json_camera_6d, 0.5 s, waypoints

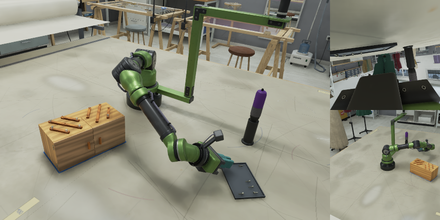R 205 171 817, 77 27 58, -41 -48 77, 6. Camera 1348, 6 -86 -51
{"arm": {"position": [0.205, 0.171, 0.817], "rotation": [-0.491, 0.831, 0.261, -0.407, -0.484, 0.775], "gripper": 0.006}}

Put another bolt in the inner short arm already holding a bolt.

{"arm": {"position": [0.083, 0.110, 0.813], "rotation": [-0.765, 0.525, 0.373, 0.075, -0.502, 0.861], "gripper": 0.000}}
